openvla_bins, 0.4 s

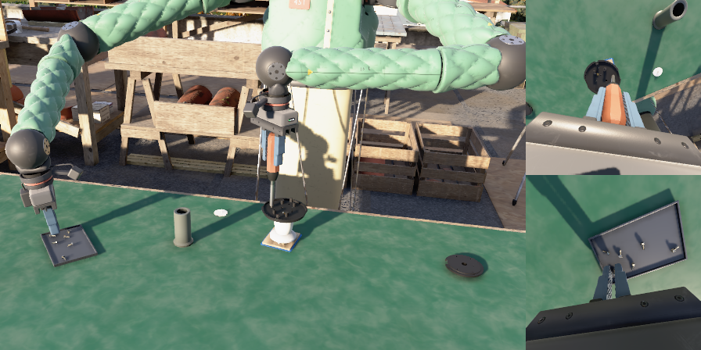R -501 126 1213, 9 88 46, 40 39 -83, 8. L 22 -40 1160, -3 91 42, -63 -34 70, 29. Base. Camera 668, 3 -91 -42

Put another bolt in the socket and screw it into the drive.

128 128 128 128 128 128 20 128 131 129 128 128 128 0 128 128 128
